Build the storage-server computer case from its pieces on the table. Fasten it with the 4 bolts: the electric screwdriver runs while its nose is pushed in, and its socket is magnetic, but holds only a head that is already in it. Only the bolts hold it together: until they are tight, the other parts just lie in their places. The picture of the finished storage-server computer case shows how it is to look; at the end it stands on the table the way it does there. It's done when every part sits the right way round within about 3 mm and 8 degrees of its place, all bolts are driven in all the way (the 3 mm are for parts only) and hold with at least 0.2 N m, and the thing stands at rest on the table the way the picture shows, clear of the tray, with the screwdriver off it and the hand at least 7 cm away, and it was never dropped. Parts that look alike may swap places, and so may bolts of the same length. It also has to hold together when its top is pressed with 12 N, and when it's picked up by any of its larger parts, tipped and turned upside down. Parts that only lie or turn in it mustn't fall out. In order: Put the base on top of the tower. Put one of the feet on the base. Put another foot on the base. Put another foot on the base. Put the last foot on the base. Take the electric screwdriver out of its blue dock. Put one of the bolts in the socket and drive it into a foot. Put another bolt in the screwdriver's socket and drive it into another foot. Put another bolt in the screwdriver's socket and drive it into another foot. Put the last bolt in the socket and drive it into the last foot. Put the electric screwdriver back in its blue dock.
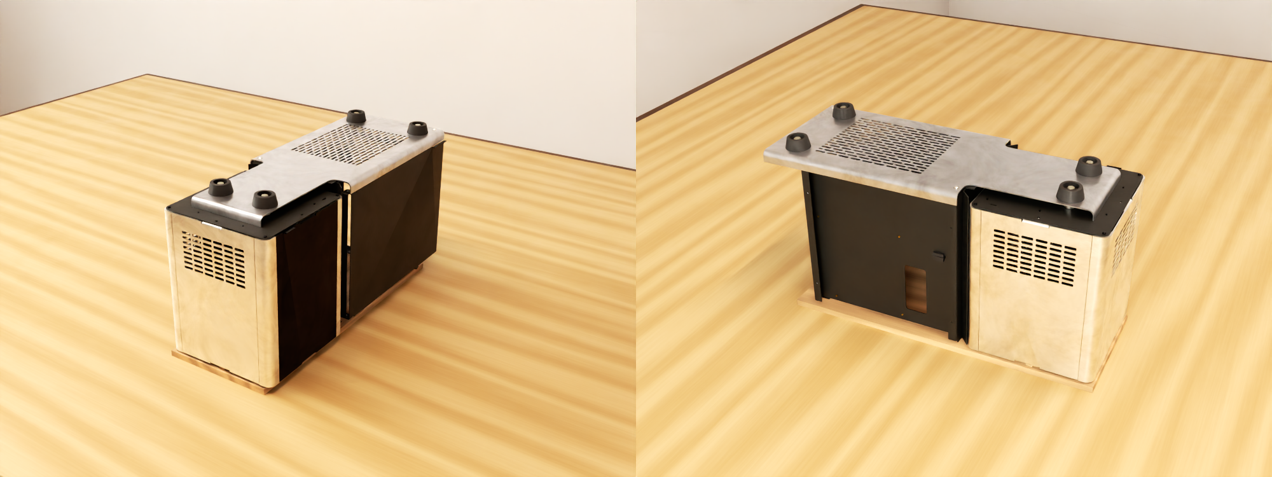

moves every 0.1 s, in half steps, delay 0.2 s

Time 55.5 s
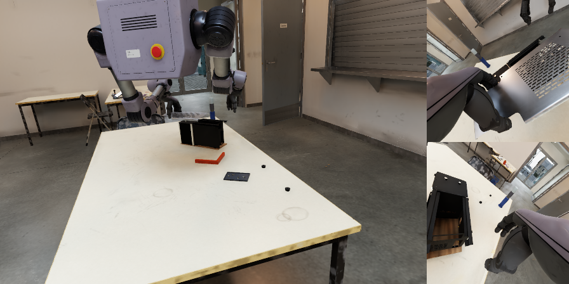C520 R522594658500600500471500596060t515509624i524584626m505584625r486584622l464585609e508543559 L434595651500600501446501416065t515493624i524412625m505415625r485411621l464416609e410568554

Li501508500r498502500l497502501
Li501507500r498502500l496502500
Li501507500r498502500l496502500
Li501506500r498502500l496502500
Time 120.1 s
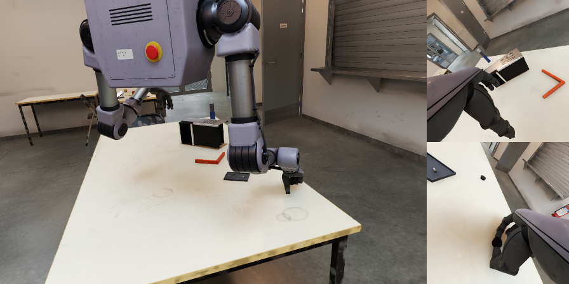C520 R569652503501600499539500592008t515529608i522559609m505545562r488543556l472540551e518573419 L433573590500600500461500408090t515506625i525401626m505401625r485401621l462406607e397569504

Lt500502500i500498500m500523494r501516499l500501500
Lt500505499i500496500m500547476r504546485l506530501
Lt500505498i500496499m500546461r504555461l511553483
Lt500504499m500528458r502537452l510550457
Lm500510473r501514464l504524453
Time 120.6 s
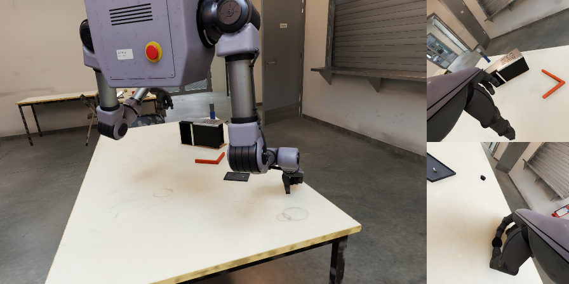C520 R569652503501600499539500592008t516529608i522559609m505545562r488543556l472540551e518573419 L433573590500600500461500408080t515508624i526398625m505428617r486422619l464415610e397569504

Li500499500l500502473
Lr500501493l500499492
Lm500500499r500500496l500499497
hold
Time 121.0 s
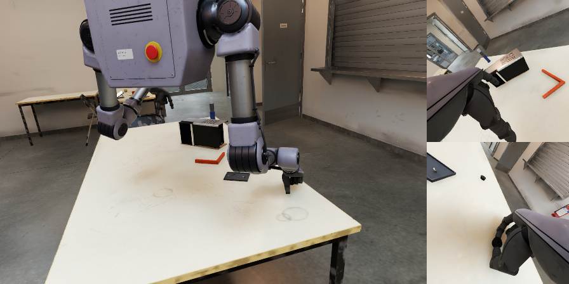C520 R569652503501600499539500592008t516529608i522559609m505545562r488543556l472540551e518573419 L433573590500600500461500408071t515512623i526395624m505456576r489460570l473463563e397569504

Rt501508498
hold
Ri499492496
R500500500
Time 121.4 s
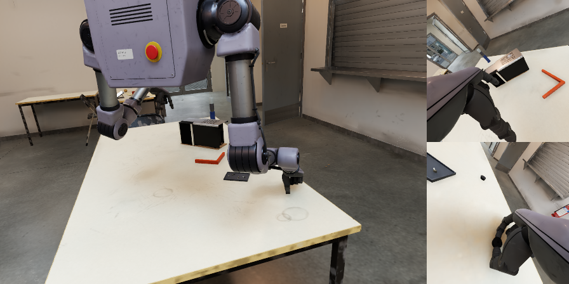C520 R569652503501600499539500592008t515529608i522559609m505545562r488543556l472540551e518573419 L433573590500600500461500408072t515512623i526395625m505457575r489460566l473462560e397569504

hold
Lt500499500i500501500
R498490504504498502500t502509497 L504498500496498498500t500496501i499504501
R493476508509496504500 L512494497491496496500t500493501i499507501
R482462517518490508500 L526496492483490494500t500491501i499509501
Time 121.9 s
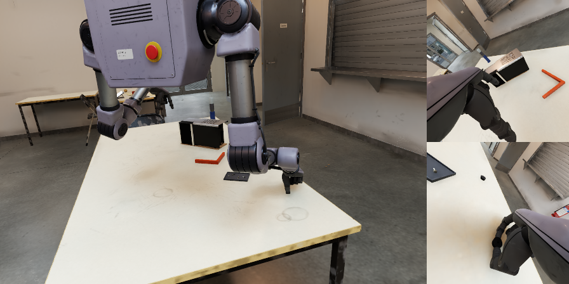C520 R569652503501600499539500592008t515529608i522558609m505545562r488543556l472540551e518573419 L433573590500600500461500408071t515512623i526396625m505457575r489460566l473462560e397569504

R469454527525486511500 L537504488475486489500t500490501i499510500
R460450535529484514500 L543510487471484486500t500490498i499510497
R452452541531484517500 L546512487470484485500t500489492i499510492
R451452544530482520500 L546516487471484482500t500489488i499510488
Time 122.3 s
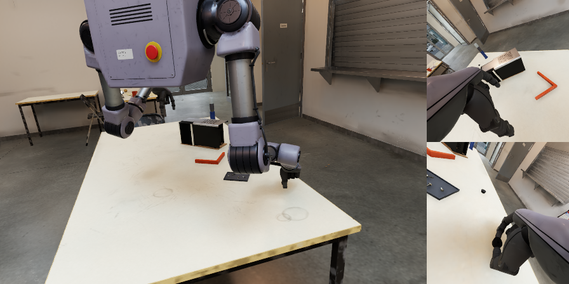C520 R565644507496599511533491594008t515529608i522559609m505545562r488543556l472540551e518572415 L438573587506599489467491406056t515502624i525406626m505457575r489460566l473462560e404569507

R452456541530482520500 L542518485471484482500t500490486i499509487
R451458542528482521500 L538518485471482482500t500490491i499509492
R448460546528484521500 L539518487473484481500t501492496i500504498
R448458551529484522500 L540518486475484480500t501498500i500501499m500500499l500500499
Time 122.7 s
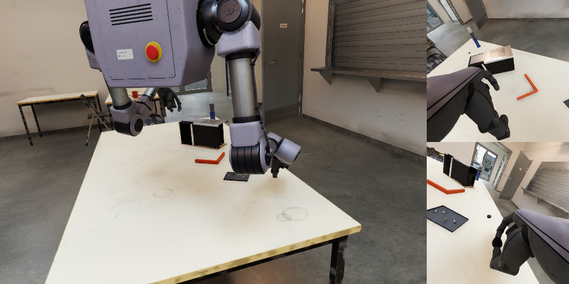C520 R555634516482594530524474594008t515529608i522559609m505545562r488543556l472540551e519572412 L448576584520593469476474406033t515487613i524421613m505457575r489460566l473462560e412568510

R448460551527482523500 L541518483475482480500t501494499i500507498m500500497r500500497l500500497
R451460547526482524500 L538518483475482477500t500493498i499509497
R449460548526482524500 L539520484475484477500m500500497r500500497l500500497
R449460548526482524500 L538520485477484476500t500495499i500504499m500500497r500500497l500500498
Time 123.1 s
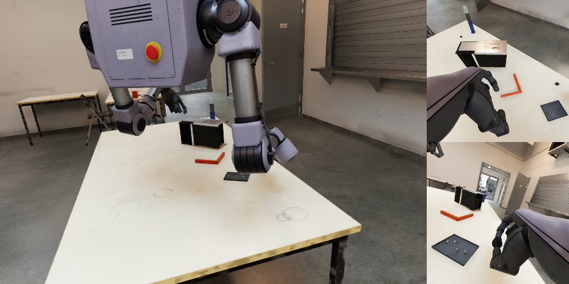C520 R543626527465582544518459590008t515529608i522558609m505545562r488543556l472540551e521572415 L457579580537582456483459410024t516480609i523427610m505456573r489460565l473462559e414568510

R452460549524484525500 L541522488479484475500t499503501i500496502m500500503r500500503l500500503
R453458550523484528500 L542522485479482475500
R453456550522482526500 L540520482479484475500
R453456550522482526500 L542522481479484475500t500502500
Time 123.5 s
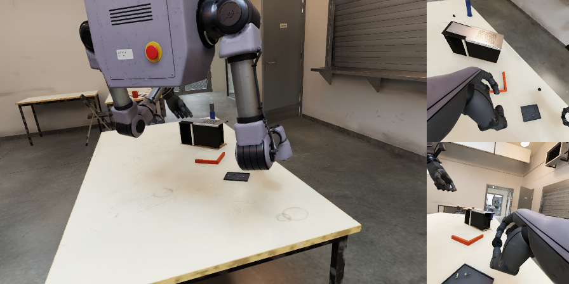C520 R532617537446566552515447583008t515529608i522558609m505545562r488543556l472540551e524573423 L466583576555565448485447417014t516474607i523434608m505457571r489460562l473462557e414569507

R449458552520484527500 L544524484481484474500
R448458553520484530500 L544524484481482472500
R447458549519482528500 L538520483481482472500
R448462546519482528500 L537518481483482471500
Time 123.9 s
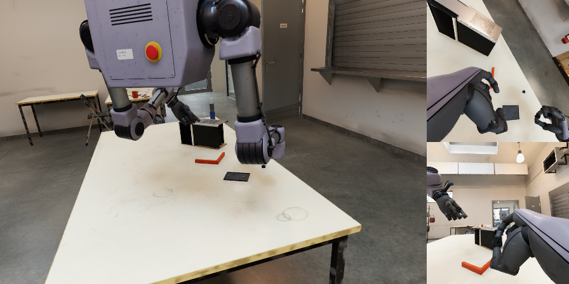C520 R521607548429545554517437576008t515529608i522558609m505545562r488543556l472540551e524574435 L476587572572545447484437424020t515478608i523430610m505456574r489460566l473462560e414571502

R451464547517484529500 L540520482484482472500
R450466550515484530500 L542522481486484471500
R449466552514482529500 L543522482486484471500
R454470545512484525500 L536518486488486475500
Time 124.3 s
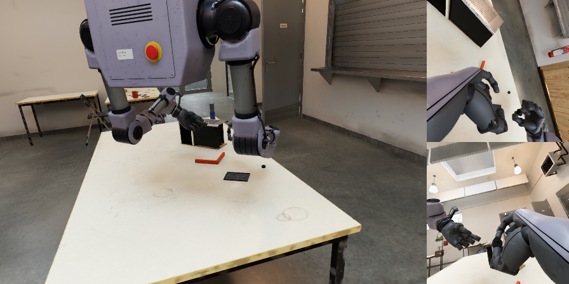C520 R509598558416522549522431569008t515529608i522558609m505545562r488543556l472540551e523573450 L485590569585522453479431431020t515478608i523430610m505456574r489460566l473462560e414573495

R469476530508490518500 L525512491492490482500
R480486514 L514508492496494489500
R493496504501498502500
hold
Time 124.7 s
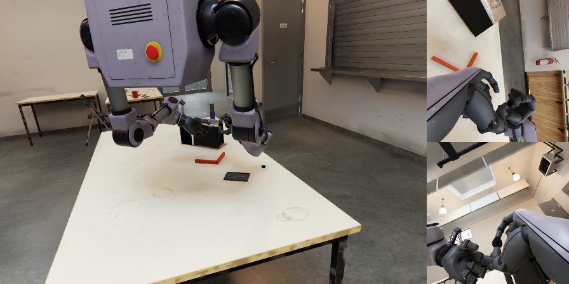C520 R500591567409501541528430565008t515529608i522558609m505545562r488543556l472540551e523568467 L493593566592502460473429435020t515478608i523430610m505456574r489460566l473462560e417574489

hold
hold
hold
R500500500
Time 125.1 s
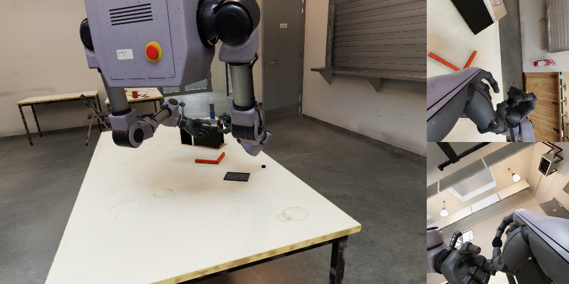C520 R499590568408500540528429565008t515529608i522558609m505545562r488543556l472540551e523567468 L493594565592500461473429435020t515478608i523430610m505456574r489460566l473462560e417574488

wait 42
L503498501
L508496502
Rt503509497 L517492502
L524490502
L528490500
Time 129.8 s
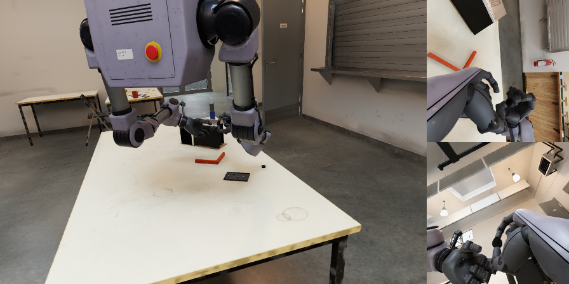C520 R499590568408500540528429565008t515529608i522558609m505545562r488543556l472540551e523567468 L494593566592501461473429435020t515478608i523430610m505456574r489460566l473462560e417574488

Rt502509497 L530492496
L525494495
L519498496
L511500498
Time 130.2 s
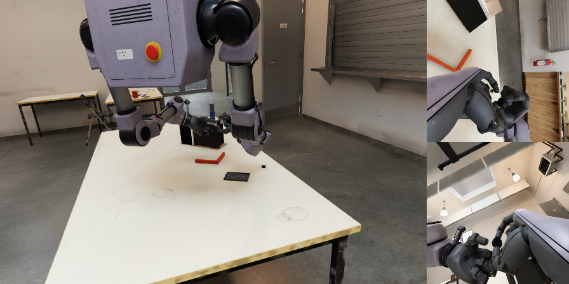C520 R499590568408500540528429565008t516529608i522558609m505545562r488543556l472540551e523567468 L500592565592500461473429435020t515478608i523430610m505456574r489460566l473462560e423573488

hold
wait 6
Lt500497501i500503500
Lt500494501i499507500
Lt500491500i499510500
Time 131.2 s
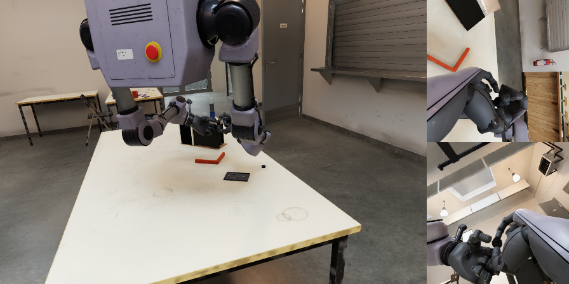C520 R499590568408500540528429565008t516529608i522558609m505545562r488543556l472540551e523567468 L502591565592500461473429435020t515478608i523430610m505456574r489460566l473462560e426573488

Lt500490500i499505500
Lt500504499i499505499
Lt501504499i500501499
Lt501501498i500503498m500500497r500499498l500500498
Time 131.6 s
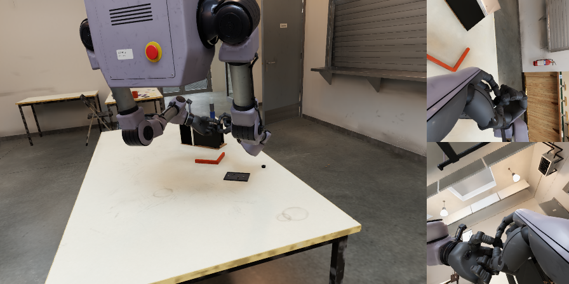C520 R499590568408500540528430565008t515529608i522558609m505545562r488543556l472540551e523567468 L502591565592500461473429435008t515471609i522438610m505456574r489460566l473462560e426573488

Lt501497499i500503499r500500497
Lt500496499i499504499m500500497r500500497l500500497
Lt500496499i500504499m500500497r500500497
Lt500496499i500504499m500500497r500500497l500500498
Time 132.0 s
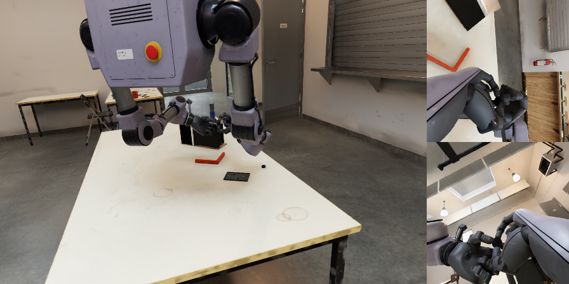C520 R499590568408500540528429565008t515529608i522558609m505545562r488543556l472540551e523567468 L502591565592500461473429435009t516473608i522441608m505456572r489460564l473462558e426573488

Li500505498m500500497r500500497l500500498
Lm500500497r500500497l500500498
Lm500500497r500499498l500500498
Rt502509497 Lm500500497r500499498l500499498
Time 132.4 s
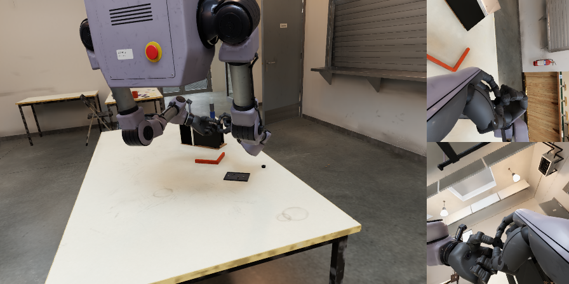C520 R499590568408500540528429565008t515529608i522558609m505545562r488543556l472540551e523567468 L502591565592500461473429435008t515472608i522442609m505456568r489460560l473462555e426573488

Lm500499498r500499499
Lr500499499l500499499
Ll500499499
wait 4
Rt502507497i500494497 Lt501497499
Rt501503499i500498499
Rt500499500i500501500
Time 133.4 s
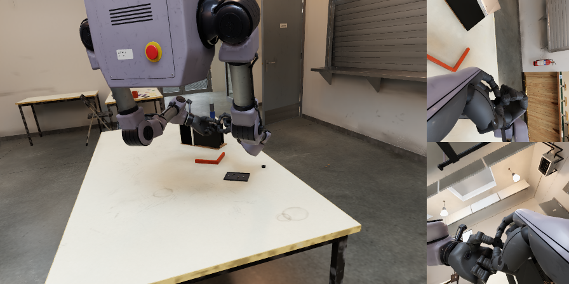C520 R499590568408500540528429565008t515529608i522558609m505545562r488543556l472540551e523567468 L502591565592500461473429435008t515472608i522442609m505455565r488458557l472460552e426573488

hold
Rt500499500
Rt500499500i500501500
Rt500497500i500502500
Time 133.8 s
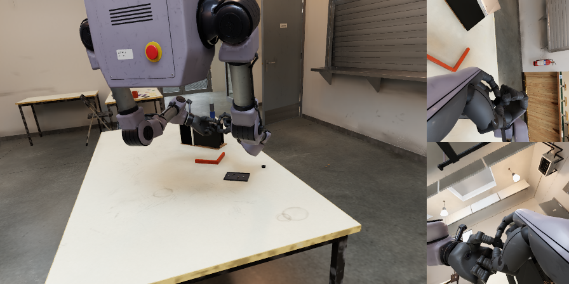C520 R499590568408500540528429565010t515528608i522560609m505545562r488543556l472540551e523567468 L502591565592500461473429435009t516472608i522442609m505455565r488458557l472460552e426573488

Rt500493501i501508500m500499503r500499502l500499502
Rt501493500i501510500m500499507r500499505l500499504
Rt501497500m500498507r500499505l500499504
Rt500501499i500503500m500499507r500499505l500499505
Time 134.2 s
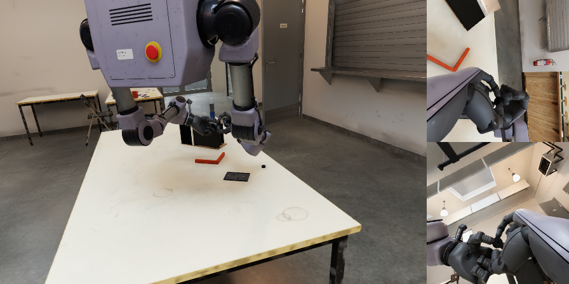C520 R499590568408500540528429565017t515522609i523565609m505544564r488543557l472539552e523567468 L502591565592500461473429435009t516472608i522442609m505455565r488458557l472460552e426573488

Rt500502500m500500505r500499505l500499504
Rr500499504l500499503
Rm500501502r500499503
Rl500500501
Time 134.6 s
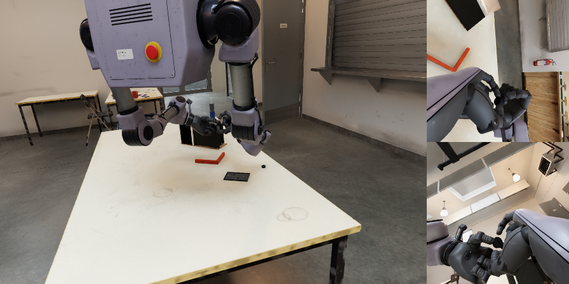C520 R499590568408500540528429565020t515522608i523571609m505543572r489541563l473538558e523567468 L502591565592500461473429435009t516472608i522442609m505455565r488458557l472460552e426573488

Rr500499501
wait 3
Li500506497
hold
R505500497
R518498492
R531498487
R538500485
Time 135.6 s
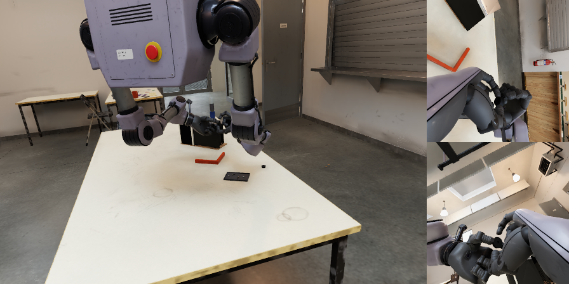C520 R499590568408500540528429565020t515522609i523570609m505544574r489540566l473538559e523567468 L502591565592500461473429435008t516472608i522442610m505455565r488458557l472460552e426573488

R532500488
R518498494
hold
hold
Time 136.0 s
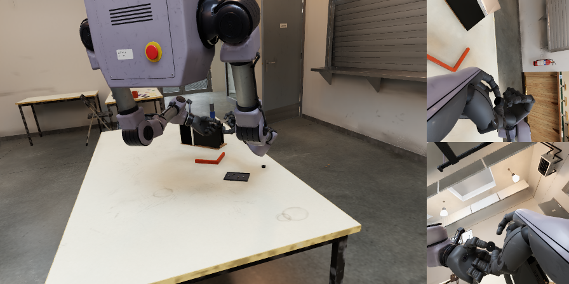C520 R506590565408501540528430565020t515522609i523570609m505544574r489540566l473538559e527568465 L502591565592500461473429435008t516472608i522442610m505455565r488458557l472460552e426573488

hold
Lt501497500
hold
hold
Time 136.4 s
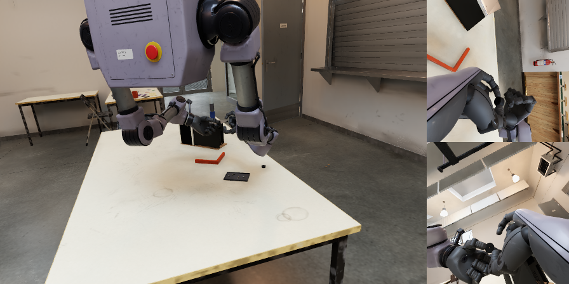C520 R507590565408500540528429565020t515522609i523570609m505544574r489540566l473538559e527568465 L502591565592500461473429435008t516472608i522442610m505455565r488458557l472460552e426573488

hold
hold
hold
hold
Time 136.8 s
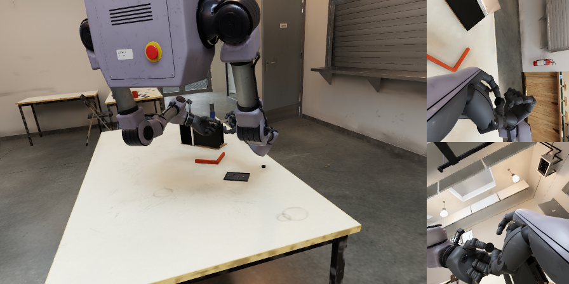C520 R507590565408500540528429565020t515522609i523570609m505544574r489540566l473538559e527568465 L502591565592500461473429435009t516473609i522442609m505455565r488458557l472460552e426573488

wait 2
R505496497498502497500 L497492502502502503500
R511488496496504493500 L494484506505506509500
R525480488494508485500 L487480517507512517500i499504497
R539476480489514476500 L477480532510518522500m500500501r500500501
R549476472487516473500 L467484540512522525500t500497499l500500501
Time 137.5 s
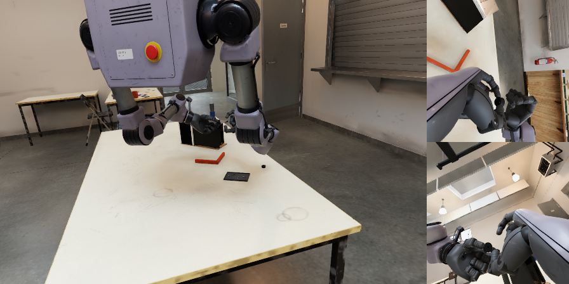C520 R508588564409504542527430566020t515522609i523570609m505544574r489540566l473538559e527569462 L501589566591505458474430434009t516473609i522442609m505455565r488458557l472460552e426573489

R552478470485516474500 L464490542516524528500
R550482471485516474500 L466494541518524527500
R550484471485516474500 L467496540519524526500
R549486472485516474500 L466498538519522526500
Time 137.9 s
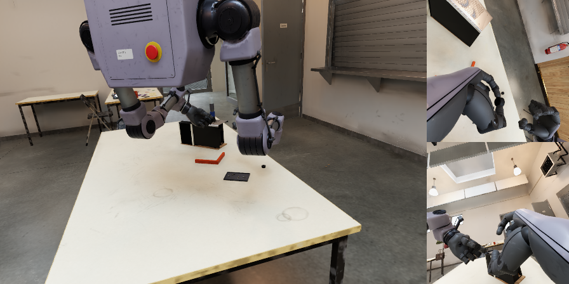C520 R519584559417526550521432571020t515522609i523570609m505544574r489540566l473538559e527573447 L494587573580526446476432431009t515473609i522442609m505455565r488458558l472460553e426570501

R547488473483516475500 L467498540518522524500
R549486472482516476500 L467500542520522523500
R549484472482516476500 L466504545522524522500
R550484471482514476500 L470506540524522521500
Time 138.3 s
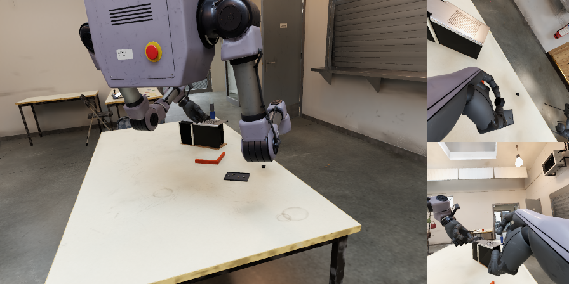C520 R530582552430547554517438576020t515522609i523570609m505544574r489540566l473538559e529574435 L487588582564547439475438426009t515473609i522442609m505455565r488458558l472460553e427566513

R551484473480514477500 L471504538524522521500
R551488473480516477500 L470504536525522520500i500504498
R550488474478516478500 L469504539524522518500
R550490474478516478500 L468506537526522517500
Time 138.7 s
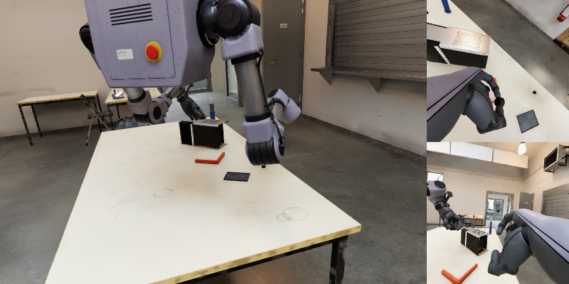C520 R540579547444563553516445582020t515522609i523570609m505544574r489540566l473538559e532573428 L480589589548563439472446421009t515473609i522442609m505455565r488458558l472460553e429561521

R551490473476514479500 L468506537528524516500
R550492474476514479500 L469506534528522516500
R552492477475516480500 L470506536529522514500
R550494478476516482500 L470506536528522512500
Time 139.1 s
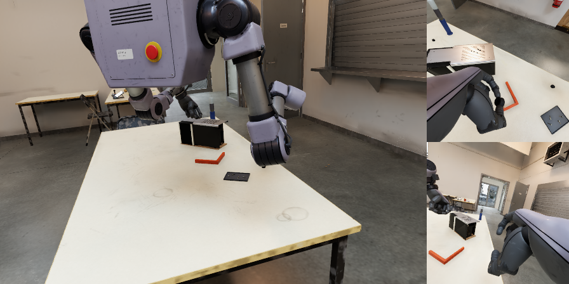C520 R553577540462581546518458589020t515522609i523570609m505544574r489540566l473538559e535572425 L472591598527581448463459417009t515473609i522442609m505455565r488458558l472460553e430558526

R549494477476514482500 L469506539529522511500
R551492476473514481500 L469508539529522511500
R552490477472516484500 L466508538531522510500
R551490480472516484500 L466506538530522508500
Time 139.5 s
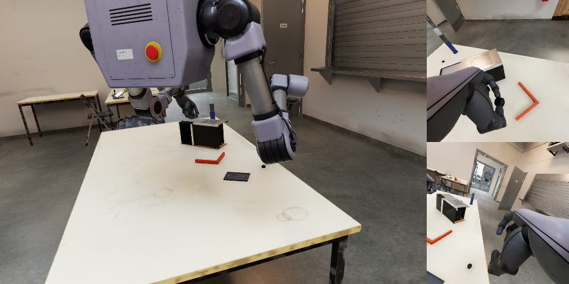C520 R564576534479592534524471593020t515522609i523570609m505544574r489540566l473538559e539571426 L465593607512592463452473417009t515473609i522442609m505455565r488458558l472460553e429557528

R554490478472514484500 L465506536531522505500
R554490478470514485500 L466506533531522505500
R550492478471514486500 L464506530530522504500
R539494484475512489500 L468504525526518501500
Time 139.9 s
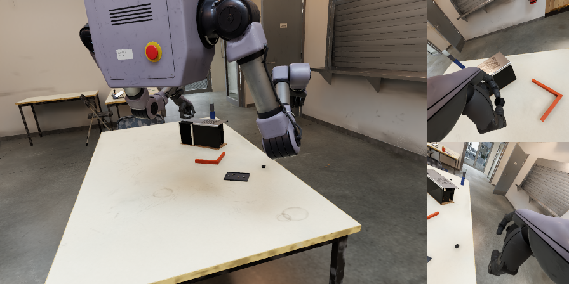C520 R576574529492598517532487594020t515522609i523570609m505544574r489540566l473538559e544570432 L457595616503599483440488421009t515473609i522442609m505455565r488458558l472460553e425557528

R526496490482508492500 L474500519519512501500t501497498
R515496494490504494500 L487500510510508501500
hold
L500502500502500499500
